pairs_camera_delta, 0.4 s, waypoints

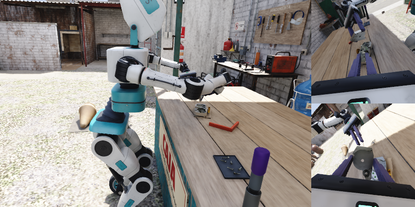R 303 -89 1340, -27 17 95, 76 65 10, 74. L 275 -122 1490, 18 68 -71, -98 21 -4, 17. Base. Camera 479, 3 -95 -31

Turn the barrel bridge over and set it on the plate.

R: position x=+9 y=+21 z=+34 rotation rx=-21.4 ry=-1.6 rz=-21.4 grip=-10 | L: position x=+21 y=+3 z=+73 rotation rx=+23.7 ry=-19.0 rz=+3.4 | base forward=+0 left=+0 turn_left=+0.0
